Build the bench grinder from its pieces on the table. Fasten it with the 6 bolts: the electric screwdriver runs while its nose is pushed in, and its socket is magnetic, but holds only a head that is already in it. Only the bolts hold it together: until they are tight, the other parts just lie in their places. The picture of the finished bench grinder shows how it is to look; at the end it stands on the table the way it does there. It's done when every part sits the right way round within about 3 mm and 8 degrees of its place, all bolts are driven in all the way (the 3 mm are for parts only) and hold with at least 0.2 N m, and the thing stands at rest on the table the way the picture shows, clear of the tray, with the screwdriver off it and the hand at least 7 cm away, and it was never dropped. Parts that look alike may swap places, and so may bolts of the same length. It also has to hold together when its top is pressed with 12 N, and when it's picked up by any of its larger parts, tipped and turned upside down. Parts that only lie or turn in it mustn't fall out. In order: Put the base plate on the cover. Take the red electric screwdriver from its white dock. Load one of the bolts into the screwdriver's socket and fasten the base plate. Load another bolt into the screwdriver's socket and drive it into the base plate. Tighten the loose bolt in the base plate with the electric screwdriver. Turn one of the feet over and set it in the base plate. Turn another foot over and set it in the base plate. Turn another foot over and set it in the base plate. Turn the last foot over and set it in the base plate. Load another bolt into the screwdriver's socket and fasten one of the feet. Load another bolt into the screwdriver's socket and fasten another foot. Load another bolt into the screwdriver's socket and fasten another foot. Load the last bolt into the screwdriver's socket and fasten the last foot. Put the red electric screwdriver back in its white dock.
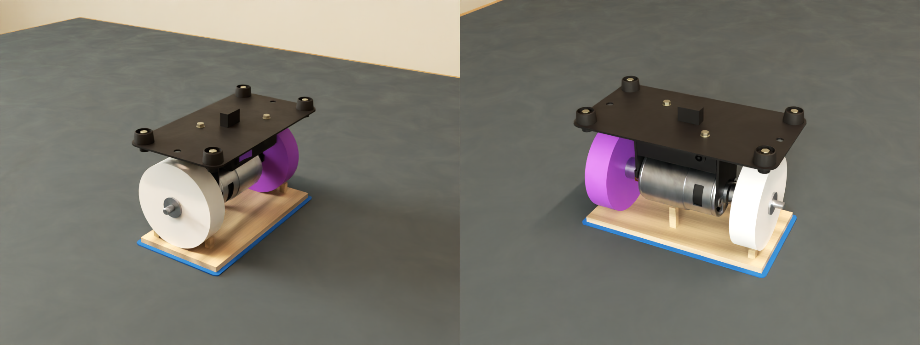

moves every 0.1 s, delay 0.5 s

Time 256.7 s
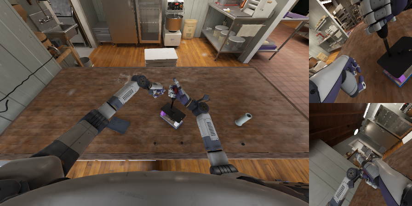C552 R516603354402481489492483598000t568594580i522541576m505533561r489531558l472541570e573631255 L508643380515599500415513449002t517466606i518440608m507457574r490460566l479461559e432602304 E500552

hold
hold
R501503501i500500497r499501497l500500498
hold
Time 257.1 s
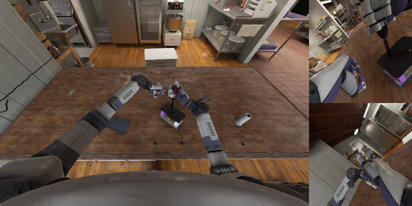C552 R516604354402481489492483598000t568594580i522541576m505533561r489531558l472541570e573631255 L508643380515599500415513449002t517466606i518440608m507457574r490460566l479461559e432602304 E500552

R500504501
hold
hold
hold
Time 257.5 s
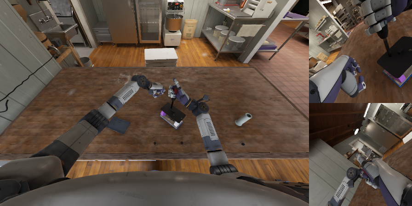C552 R516604354403481488491483598000t568594579i522541575m505533561r489531558l472541570e573631255 L508643380515599500415513449002t517466606i518440608m507457574r490460566l479461559e432602304 E500552

hold
hold
hold
hold
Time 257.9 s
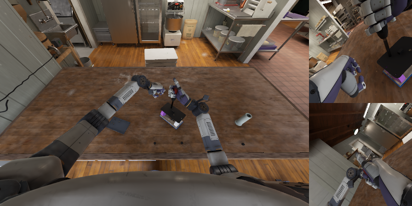C552 R516604354402481489492483598000t568594579i522541575m505533561r489531558l472541570e573631255 L508643380515599500415513449002t517466606i518440608m507457574r490460566l479461559e432602304 E500552

hold
Re474505497
hold
hold
